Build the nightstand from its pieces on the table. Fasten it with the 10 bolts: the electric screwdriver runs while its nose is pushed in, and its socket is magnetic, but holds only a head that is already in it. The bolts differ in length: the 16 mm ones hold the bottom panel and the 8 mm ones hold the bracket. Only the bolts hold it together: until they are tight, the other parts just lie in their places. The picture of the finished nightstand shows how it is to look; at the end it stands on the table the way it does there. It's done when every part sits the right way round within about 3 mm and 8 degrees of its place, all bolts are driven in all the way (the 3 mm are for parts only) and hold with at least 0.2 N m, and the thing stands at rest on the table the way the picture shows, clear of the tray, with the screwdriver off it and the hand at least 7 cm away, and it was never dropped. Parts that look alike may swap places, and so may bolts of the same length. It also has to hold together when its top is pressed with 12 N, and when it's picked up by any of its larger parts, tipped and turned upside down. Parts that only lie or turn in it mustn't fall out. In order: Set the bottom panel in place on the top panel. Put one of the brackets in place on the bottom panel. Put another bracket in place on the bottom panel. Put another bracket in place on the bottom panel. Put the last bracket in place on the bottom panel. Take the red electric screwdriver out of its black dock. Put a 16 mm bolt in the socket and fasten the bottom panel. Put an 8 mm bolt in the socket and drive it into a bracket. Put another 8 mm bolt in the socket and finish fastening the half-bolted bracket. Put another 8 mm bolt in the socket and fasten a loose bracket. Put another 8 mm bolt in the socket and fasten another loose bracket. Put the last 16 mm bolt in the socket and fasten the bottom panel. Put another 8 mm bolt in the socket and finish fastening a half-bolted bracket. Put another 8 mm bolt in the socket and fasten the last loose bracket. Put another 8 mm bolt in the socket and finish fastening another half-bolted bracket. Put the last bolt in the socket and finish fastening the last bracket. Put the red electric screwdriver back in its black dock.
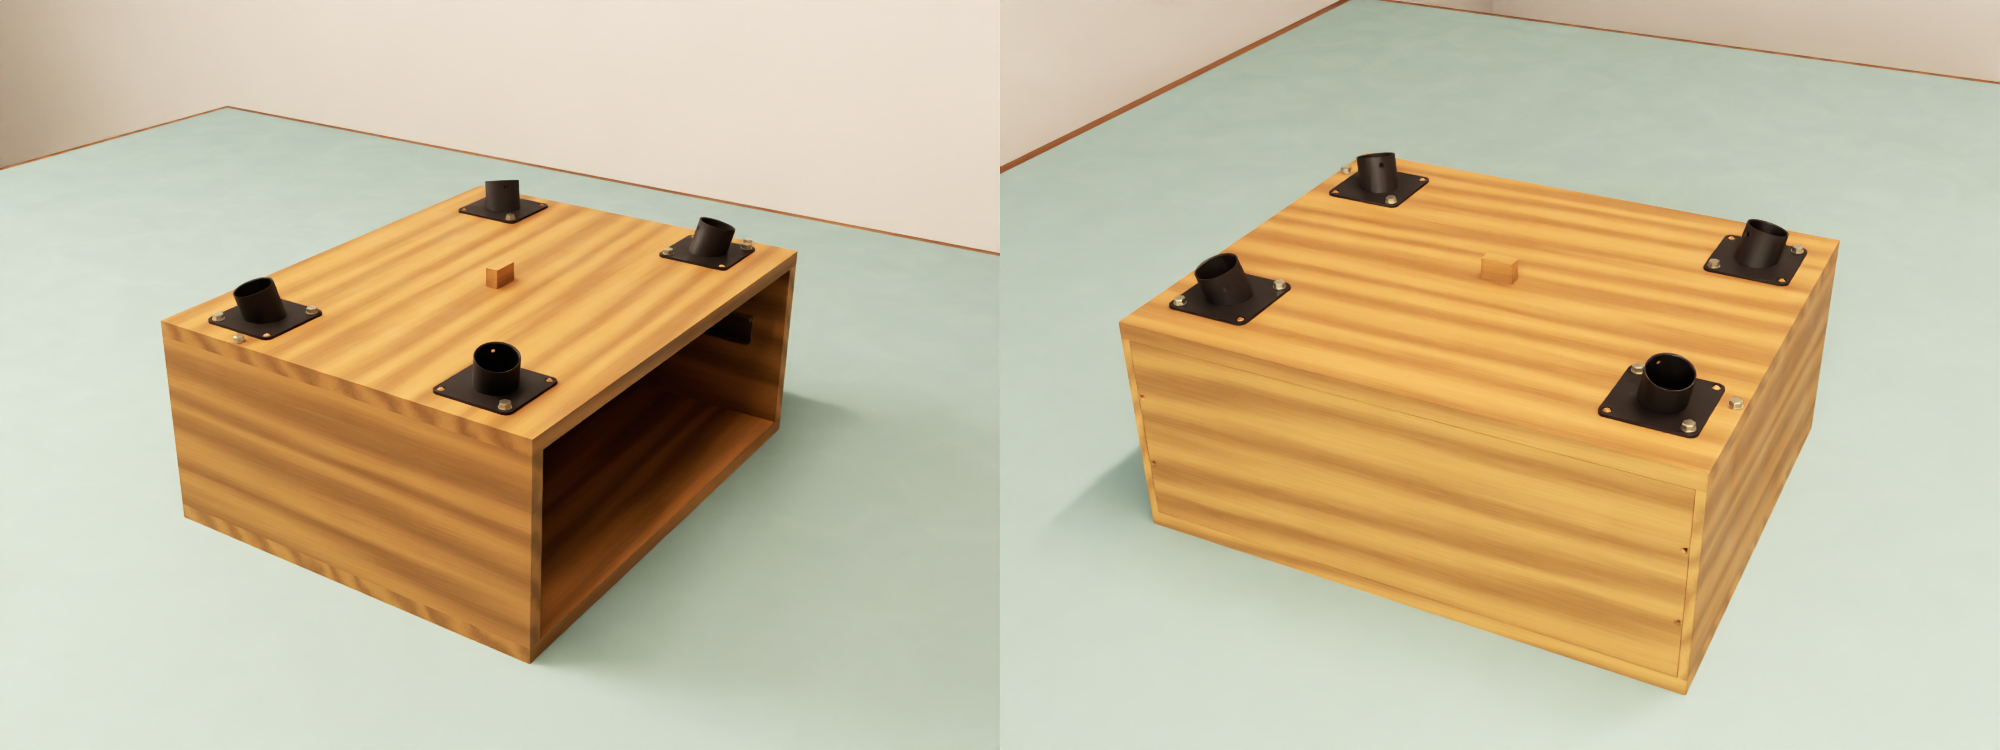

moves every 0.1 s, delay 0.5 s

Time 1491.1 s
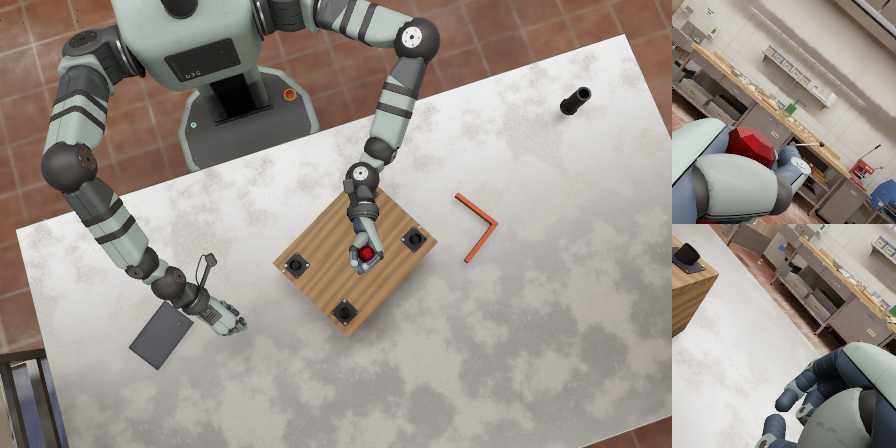C581 R445813244530595497561478424000t515531591i515549592m505536562r492534556e382734313 L511760267439492421420509560000t531445586i516471560m505472560r492475556e545749382

R450516504509505497500
R450516504509505497500 Lm500490489r499490487
R452516504508505498500
R458514504507504498500
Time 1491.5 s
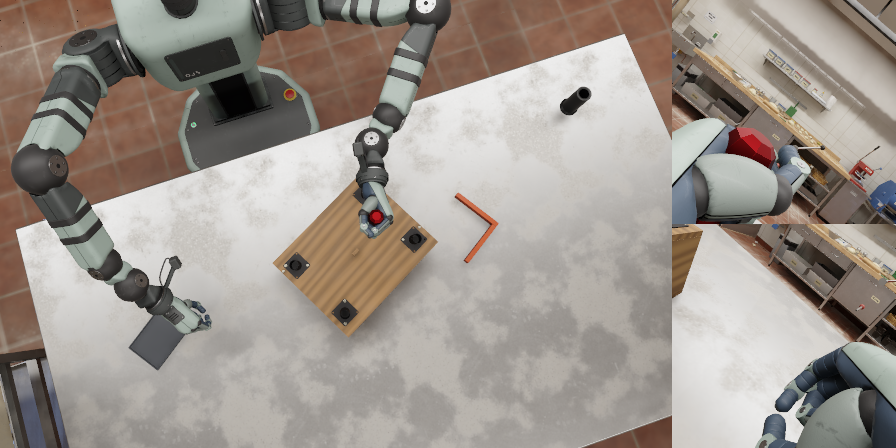C581 R425820246534594507554486417000t515531591i515549592m505536562r492534556e368737312 L515757282439492421421509560000t530445585i516471560m504472560r492475556e550751397

R466511503506504498500
R476507502504503499500 Lm501491489
R487503502502501500500
R495501502501500500500 Lt497497498
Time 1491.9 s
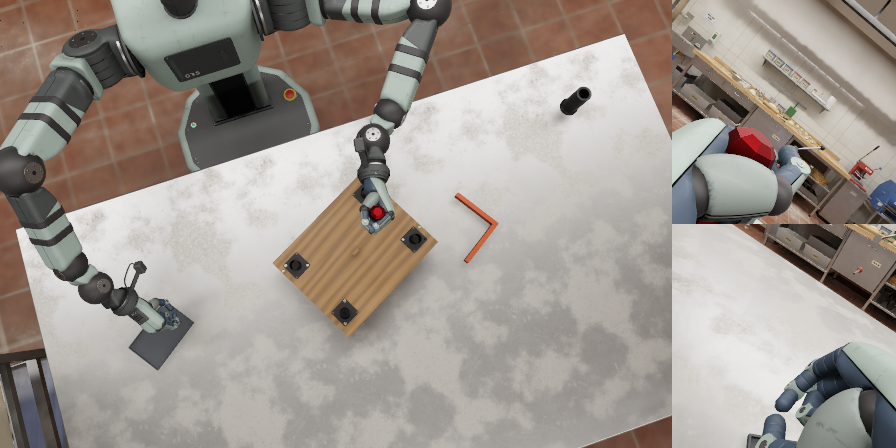C581 R403828247539590516547495412000t515531591i515549592m505536562r492534556e355742313 L515757283439492421421510560000t530445585i516471560m504472560r493475556e551751399

hold
R500499501
Li501491486
Lt498498499
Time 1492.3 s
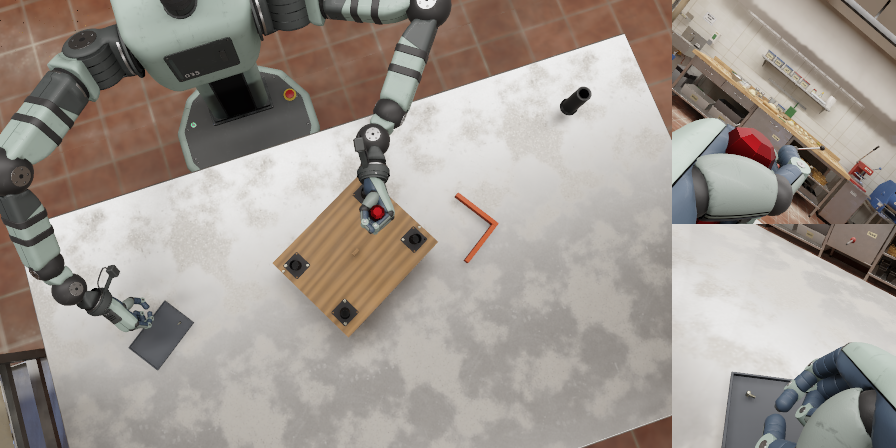C581 R389833248543588522542502409000t515531591i515549592m505536562r492534556e348747315 L515757283439492421421510560000t530445585i516471560m504472560r493475556e550751399

Lt499499500
hold
Lt498499500 B499493508
Lm500490489 B498479521
L497498501 B497464537
Lt498498499 B496453548
Lt498497499 B496447554
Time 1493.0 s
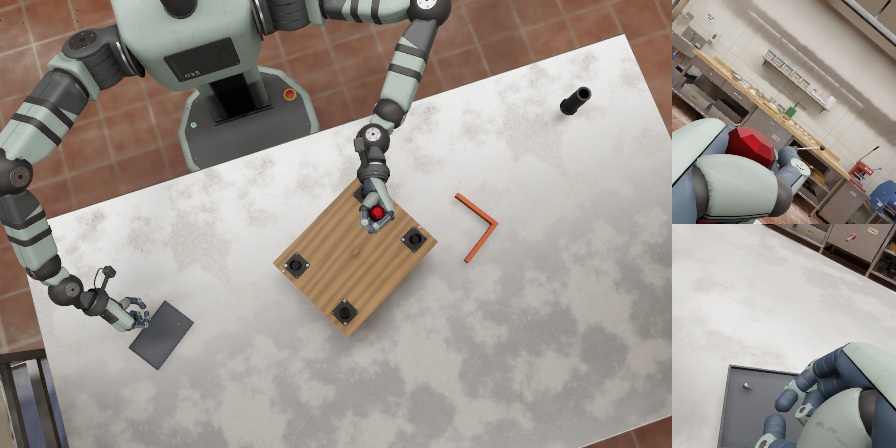C581 R387833249543588523542503409000t515531591i515549592m505536562r492534556e347748315 L515757283439492421421510560000t530445585i516471560m505472560r493475556e551751399

Li502491486 B496445555
B496450552
Lt497497498 B496460542
Lt498497498 B498474528
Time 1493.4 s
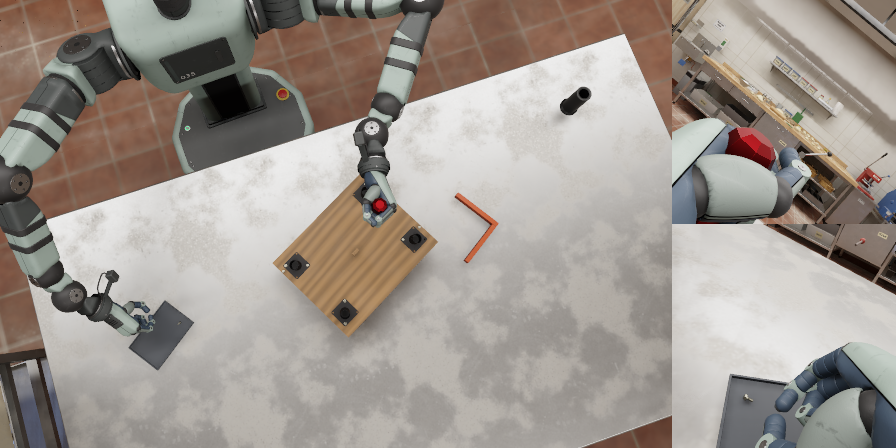C581 R391833245541588525548503412000t515531591i515549592m505536562r492534556e345748309 L516758288444491418417509555000t530446586i516471560m505472560r493475556e543751405

Lt499498499m499490489 B499489512
Lt499499499
hold
hold
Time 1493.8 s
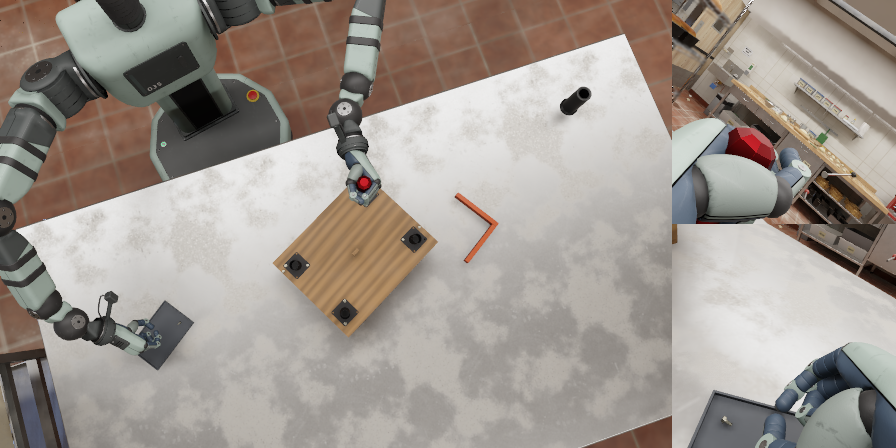C581 R394833236537587532561503421000t515531591i515549592m505536562r492534556e341748292 L511757297458492410409510541000t530446586i516471560m505472560r493475556e521751418

hold
Lm500490489
hold
hold
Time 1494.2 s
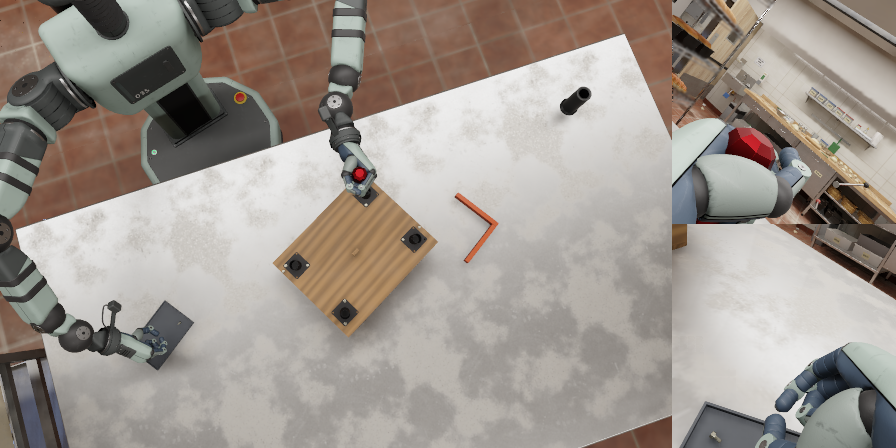C581 R397834233535587533565503424000t515531591i515549592m505536562r492534556e340748286 L510757301463492408407510537000t530446586i516471560m504472559r493475556e514751422

Lm501490489
hold
hold
Lr499490487
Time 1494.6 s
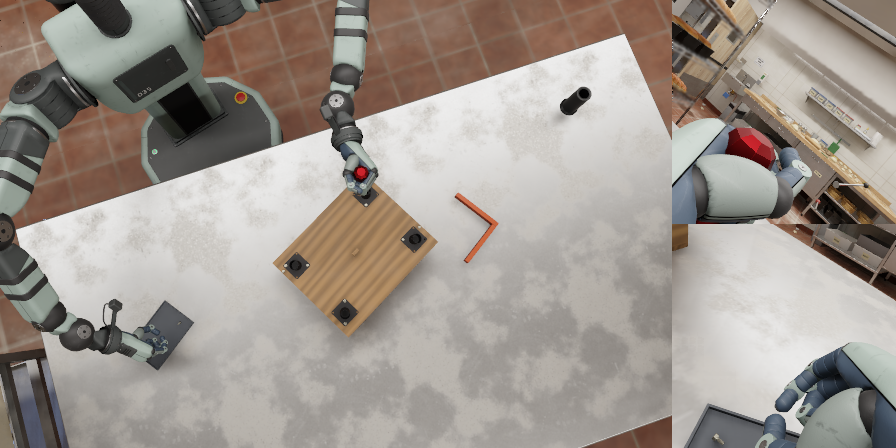C581 R397833233535588533565503424000t515531591i515549592m505536562r492534556e340748286 L511757301462492408408510537000t530446586i516471560m504472559r493475556e514751422

hold
Li502491486
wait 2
R499500501
R499505501
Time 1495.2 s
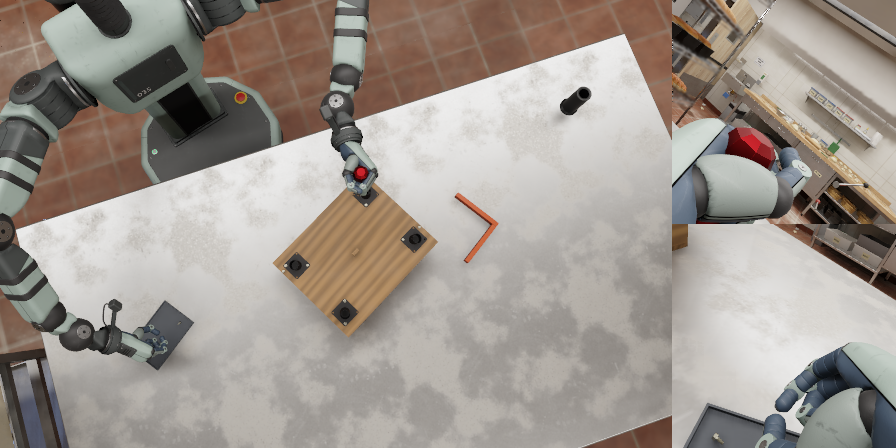C581 R397833233535588533565503424000t515531591i515549592m505536562r492534556e340748286 L511757301462492408408510537000t530447586i516471560m505472559r493475556e514751422

R498510502
R497516501 Lr499490488
R497518501 Lm500490489
R498516501
R499512501
R499506501
hold
